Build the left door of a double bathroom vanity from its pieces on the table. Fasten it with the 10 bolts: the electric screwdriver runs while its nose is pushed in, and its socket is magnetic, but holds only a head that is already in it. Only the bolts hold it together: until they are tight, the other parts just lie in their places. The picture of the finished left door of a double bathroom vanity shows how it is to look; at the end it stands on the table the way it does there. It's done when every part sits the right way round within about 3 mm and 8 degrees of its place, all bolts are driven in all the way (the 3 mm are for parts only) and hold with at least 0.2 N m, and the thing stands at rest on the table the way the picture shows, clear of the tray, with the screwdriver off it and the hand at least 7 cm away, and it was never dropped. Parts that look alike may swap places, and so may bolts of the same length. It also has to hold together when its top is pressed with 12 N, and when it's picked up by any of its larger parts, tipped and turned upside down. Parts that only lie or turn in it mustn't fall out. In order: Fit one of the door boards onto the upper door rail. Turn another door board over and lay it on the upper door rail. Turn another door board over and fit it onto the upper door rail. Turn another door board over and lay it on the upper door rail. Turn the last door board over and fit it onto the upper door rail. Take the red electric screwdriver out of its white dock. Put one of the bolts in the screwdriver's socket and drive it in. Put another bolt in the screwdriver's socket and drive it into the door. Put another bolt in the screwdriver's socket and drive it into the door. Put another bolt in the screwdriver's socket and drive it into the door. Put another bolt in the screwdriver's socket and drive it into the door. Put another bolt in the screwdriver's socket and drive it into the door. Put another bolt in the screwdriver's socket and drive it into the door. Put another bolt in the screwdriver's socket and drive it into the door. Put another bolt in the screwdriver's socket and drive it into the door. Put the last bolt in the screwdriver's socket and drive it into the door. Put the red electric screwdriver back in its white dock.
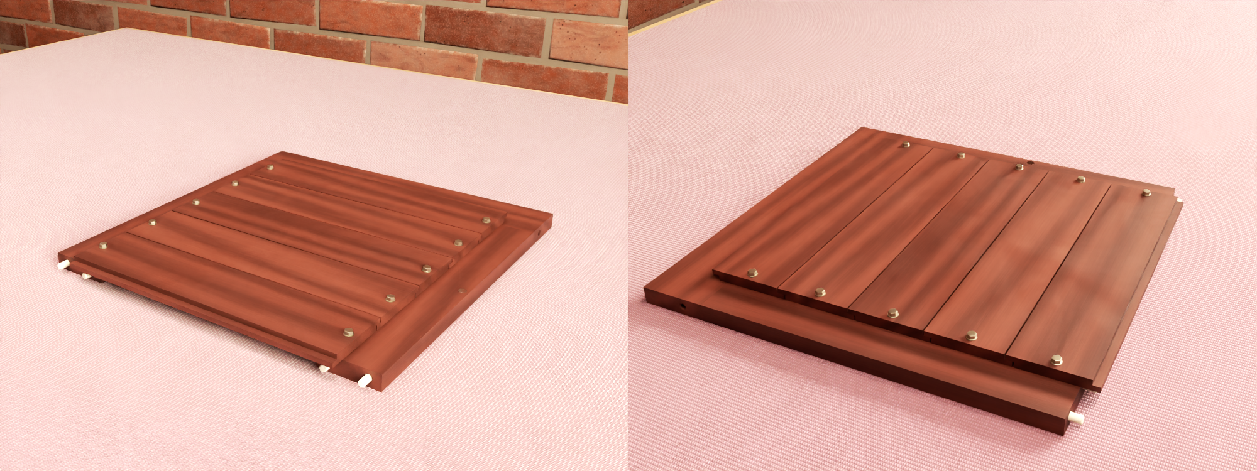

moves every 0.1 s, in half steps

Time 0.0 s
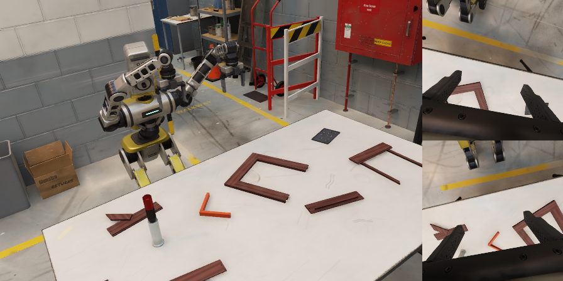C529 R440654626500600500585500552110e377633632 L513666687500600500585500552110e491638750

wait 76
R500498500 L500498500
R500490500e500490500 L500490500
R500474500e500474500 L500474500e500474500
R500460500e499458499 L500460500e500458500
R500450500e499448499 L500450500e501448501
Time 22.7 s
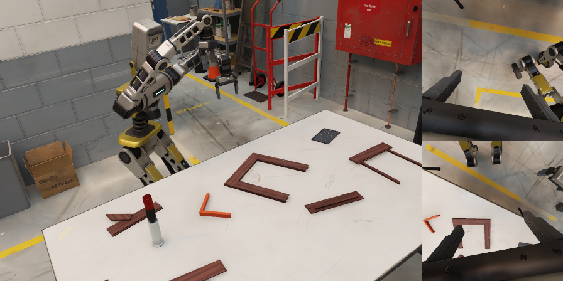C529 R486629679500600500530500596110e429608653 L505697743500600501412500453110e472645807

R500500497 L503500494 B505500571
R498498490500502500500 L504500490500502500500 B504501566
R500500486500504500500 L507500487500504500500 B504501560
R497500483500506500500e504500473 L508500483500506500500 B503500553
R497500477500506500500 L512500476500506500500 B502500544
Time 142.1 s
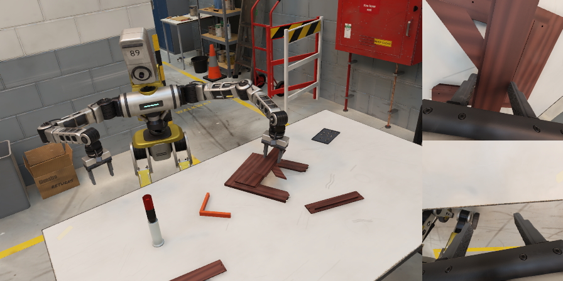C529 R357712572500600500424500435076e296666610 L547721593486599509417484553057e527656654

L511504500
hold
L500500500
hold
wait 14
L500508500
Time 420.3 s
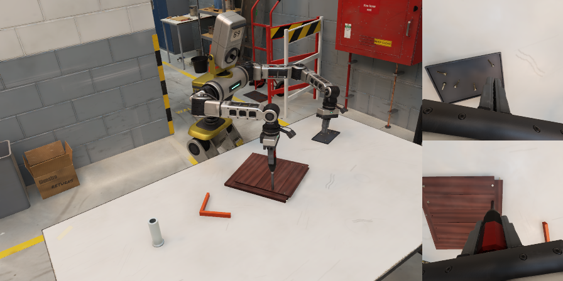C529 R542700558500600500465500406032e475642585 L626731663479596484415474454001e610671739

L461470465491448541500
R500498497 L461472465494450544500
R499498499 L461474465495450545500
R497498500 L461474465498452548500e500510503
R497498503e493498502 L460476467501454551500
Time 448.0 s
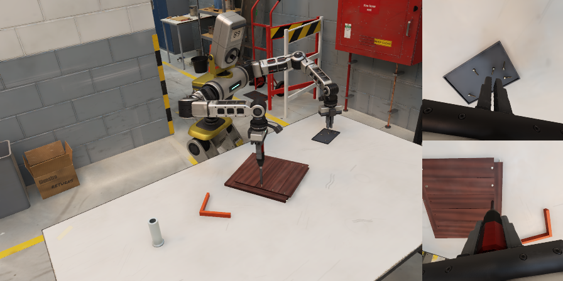C529 R531697565500600501465501406032e462643585 L638733677501600497600499505006e610654740

R503506497 L500518500
R501508499 L500528500
R499502504 L499534501
L499532501500500503500
R503500503500500500500 L499522499
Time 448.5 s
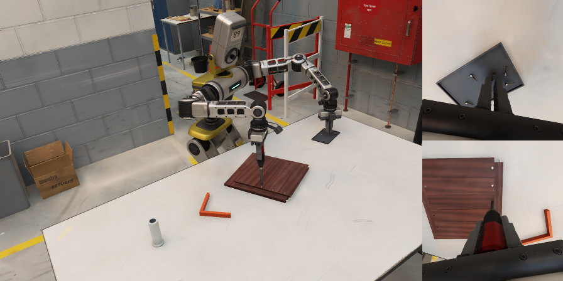C529 R531698566500600500465500406032e462643585 L638740677500600497600500505006e610658739

L500514497
R499496499 L500510500
L500508500
R500498503 L500506500
hold
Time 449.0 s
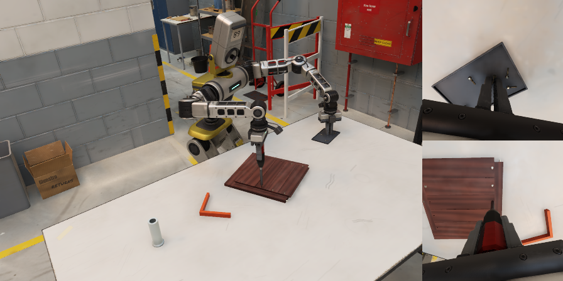C529 R531698566500600500465500406032e462643585 L638742676499600497600501505006e610659738

R503498497
R501498496 L499502501500500500494
R497498500
hold
R501498501
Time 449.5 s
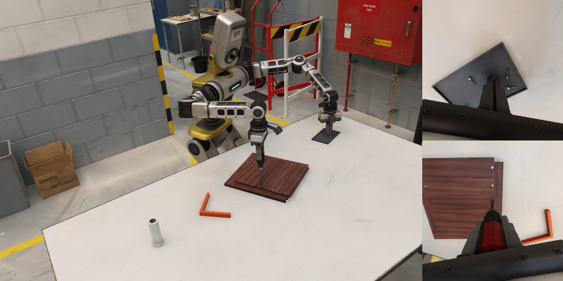C529 R531698565500600501465500406032e461643585 L638742676500600497600500505001e610659738

R503498500 L501502501
R500498497
R497498497
R499500501
hold
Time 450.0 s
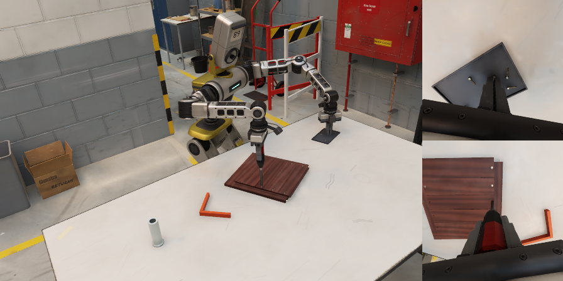C529 R531698565500600501465500406032e461643585 L638742676500600497600501505001e610659738

hold
R501498501
hold
hold
hold
R500498500
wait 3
R500500500 L500498500
R499504499e499496501 L500490500
L499478499499506499500
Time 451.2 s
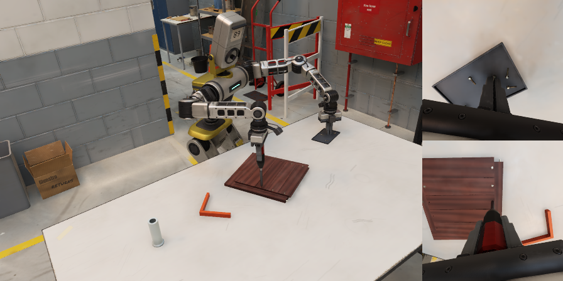C529 R531699565500600501465500406032e461643585 L638742676500600497600501505001e610659738

R499498499 L494470494496514499500
R497498500 L488468489489526500500
R497500503 L483470483483538500500
R499498504e499510499 L477474478480548500500
R503498503 L473476474477558500500e499500524
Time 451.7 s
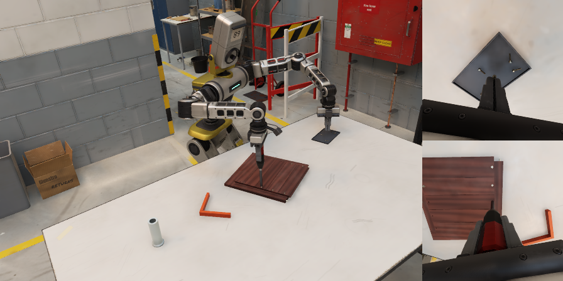C529 R531699566500600500465500406032e461644585 L634734673498599486597499476001e610657744

L471480472474562498500
R503498500 L471480472472560495500
R501498499 L471482472472560492500
R500498497 L471480472471560489500
R497498500 L470480471470558488500
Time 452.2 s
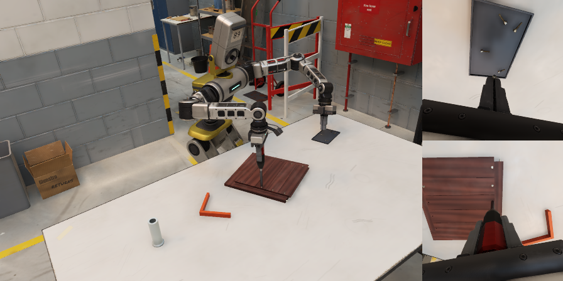C529 R531700565500600500465500406032e462645585 L626728665489593465568482429001e610659751

R496498502 L470480471469558484500
R500500503 L473484474468556481500
R503500503 L471486472467554480500
R504498501 L471484472466552478500
R504498498 L473484474464552474500
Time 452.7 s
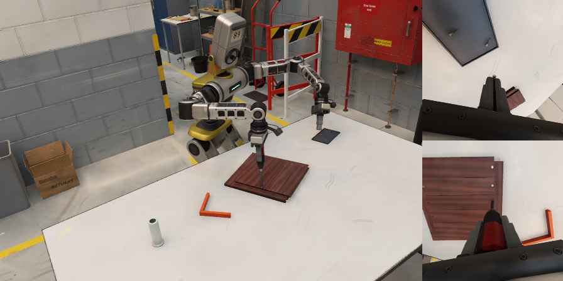C529 R531700566500600500465500406032e462645585 L618724657481582446519449416001e610665756

R500498497 L473484474464550471500
L473486474464548471500
R499500499 L473486474463546470500
R500500500499500499500 L474486475461544465500
R501500501 L473488477460540464500e495526509
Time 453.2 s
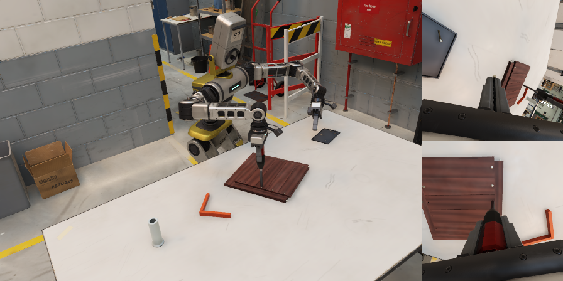C529 R531700565500600501465500406032e462645585 L610720650474567430467426442001e609673759

L471488475461538463500
L474488475460536461500
L473488477459536458500
L473490477458532457500
L471490475457530456500
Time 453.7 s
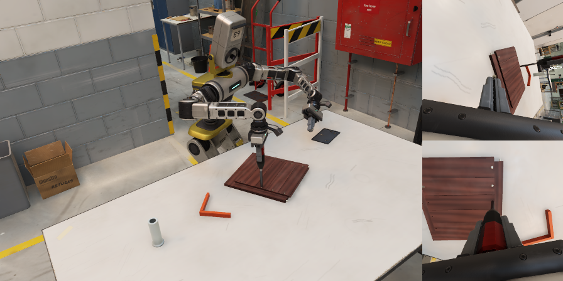C529 R531700566500600500465500406032e462644585 L603716644469547418427433489001e607683760

L471492475457526456500
L471492475458524454500
L473492477457520453500
L474492478457518453500
L475494479461516457500
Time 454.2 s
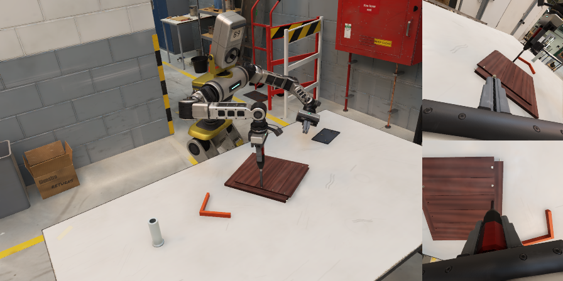C529 R531700566500600500465500406032e462644585 L595714637466525409408473527001e602698758

L480494483465512464500
L486496489475508474500
L491500492485504483500
L496500496493502493500
hold
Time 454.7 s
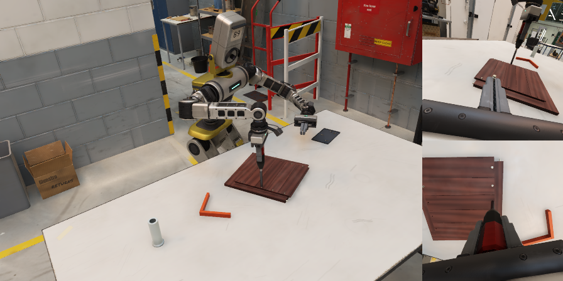C529 R531700566500600500465500406032e462644585 L591713634464514408407500537001e597707756

hold
hold
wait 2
R500504500
R500510500
R500514500
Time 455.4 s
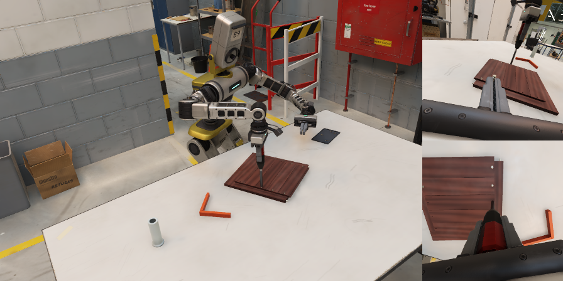C529 R531700566500600500465500406032e462644585 L591713634464514408407500537001e597707756

hold
R501510499
hold
R500510500
hold
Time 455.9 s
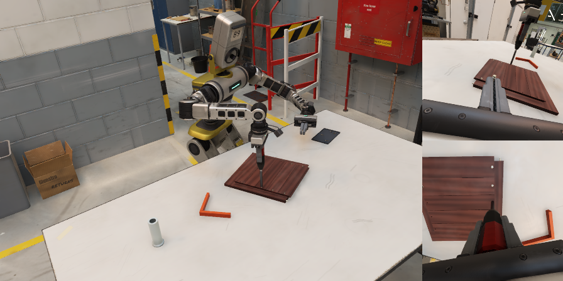C529 R531701566499600500465500406032e462644585 L591713634464514408407500537001e597707756

hold
R501510499
hold
hold
hold
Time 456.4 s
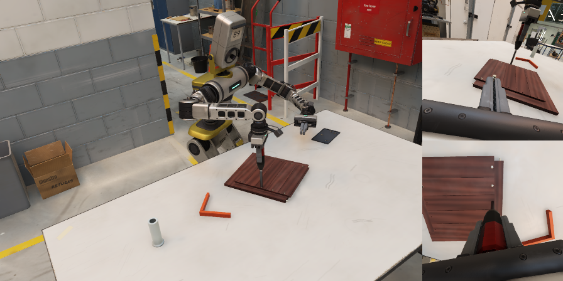C529 R531701566499600500465500406032e462644585 L591713634464514408407500537001e597707756

R499508499
hold
hold
R501510499
hold
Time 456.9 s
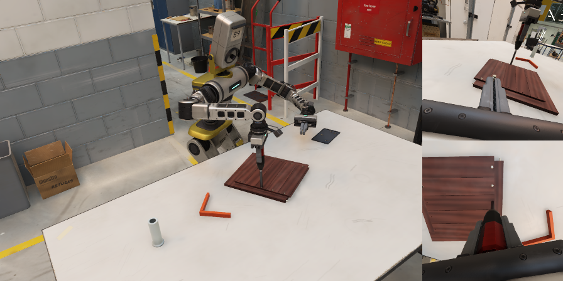C529 R531701566500600500465500406032e461645585 L591713634464514408407500537001e597707756

hold
hold
hold
hold
hold
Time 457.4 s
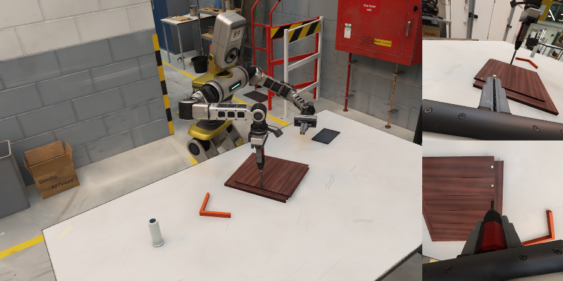C529 R531701566499600500465500406032e462645585 L591713634464514408407500537001e597707756

R499510499
hold
hold
hold
hold
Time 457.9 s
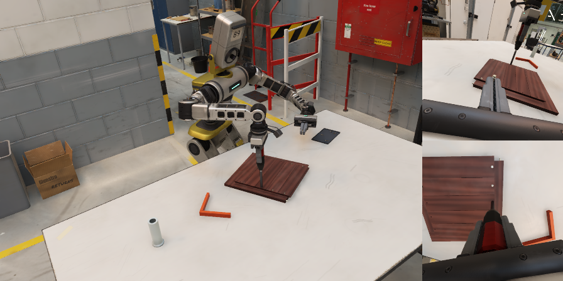C529 R531702566500600500465500406032e461645585 L591713634464514408407500537001e597707756

R501510499
hold
hold
hold
hold
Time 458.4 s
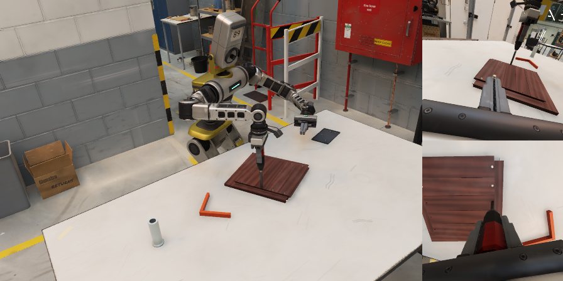C529 R531702566500600500465500406032e462645585 L591713634464514408407500537001e597707756

hold
hold
hold
R500510500
hold
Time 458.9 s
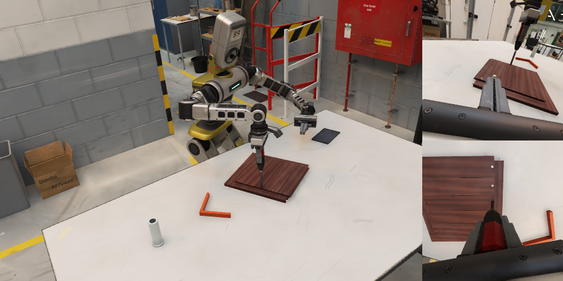C529 R531702566500600500465500406032e462645585 L591713634464514408407500537001e597707756

hold
hold
hold
hold
hold
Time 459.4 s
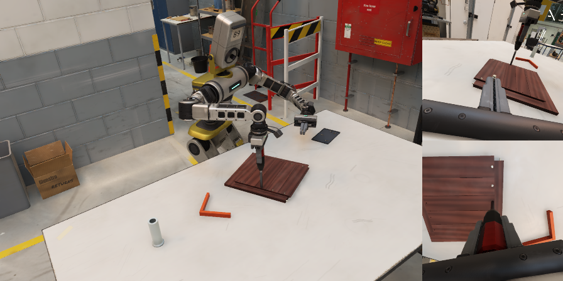C529 R531702566500600500465500406032e461645585 L591713634464514408407500537001e597707756

hold
hold
hold
hold
hold
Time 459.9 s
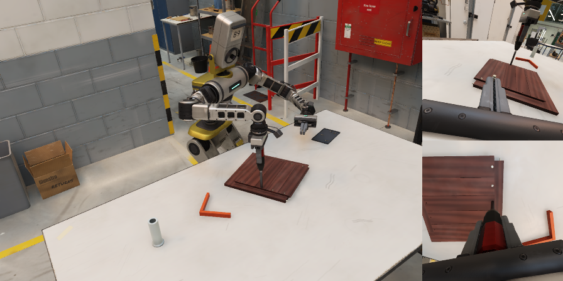C529 R531702566500600500465500406032e461645585 L591713634464514408407500537001e597707756

R501506499
R501500499
R501496499
R500498500
hold
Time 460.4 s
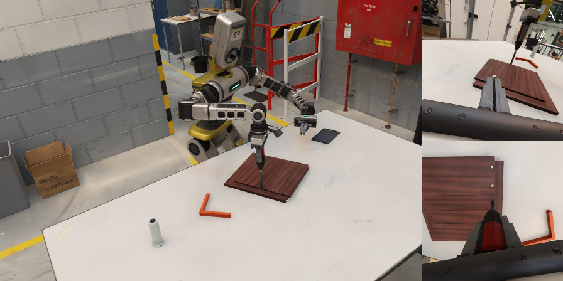C529 R531701566500600500465500406032e461645585 L591713634464514408407500537001e597707756

hold
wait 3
R501500499500496500500
R500500500500490500500
R500498500
R500494500
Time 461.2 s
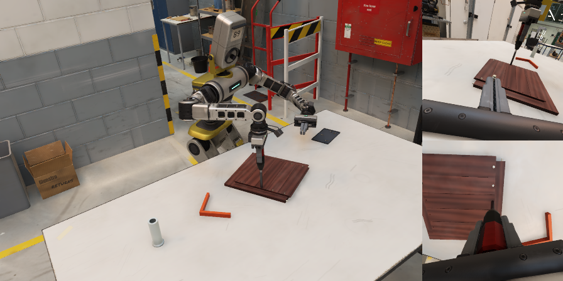C529 R531701566500600500469500405032e461645585 L591713634464514408407500537001e597707756

R499490499
hold
hold
R501496501
hold
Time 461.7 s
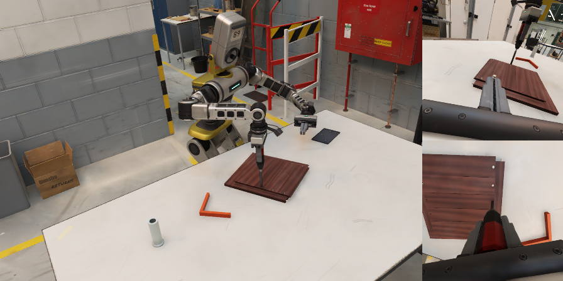C529 R531700565500600500469500405032e461645585 L591713634464514408407500537001e597707756

hold
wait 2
R500494500
R500488500
R504476504
R513464512
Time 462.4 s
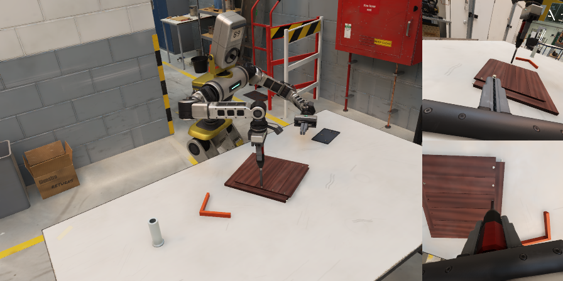C529 R531698566500600500469500405032e462644585 L591713634464514408407500537001e597707756

R525458526
R539456543
R552456558
R562460568500502500500
R564464572
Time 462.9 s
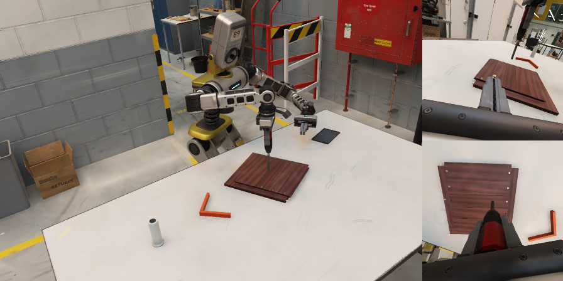C529 R543687578500600500468500405032e472637587 L591713634464514408407500537001e597707756

R564466572
R564466572500502500500
R565466576e564468531
R565464576501502499500
R565462576
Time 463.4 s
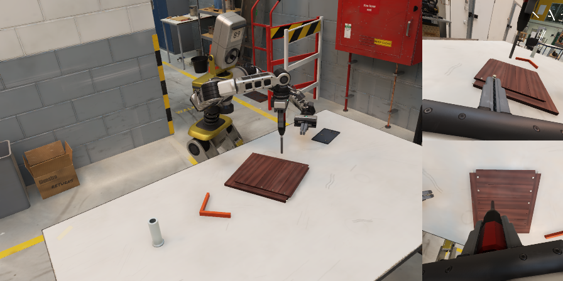C529 R561678599500600500467500406032e489629594 L591713634464514408407500537001e597707756

R562464576
R561468575500502500500
R561468575
R562468574499502499500e565480559
R561474569
